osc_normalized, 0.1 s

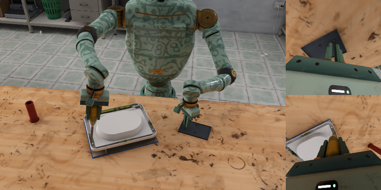R 665 -231 196, 7 -15 -99, 25 -95 17, 33. L 486 174 34, 0 0 -100, -83 -55 0, 10. Base. Camera 1470 75 937, -79 -10 -60, -12 99 0

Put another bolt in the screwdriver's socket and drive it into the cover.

[0.001, -0.004, 0.001, 0.007, 0.005, 0.000, 1.00, 0.000, 0.000, 0.000, 0.000, 0.000, 0.000, 0.82, 0.000, 0.000, 0.000]
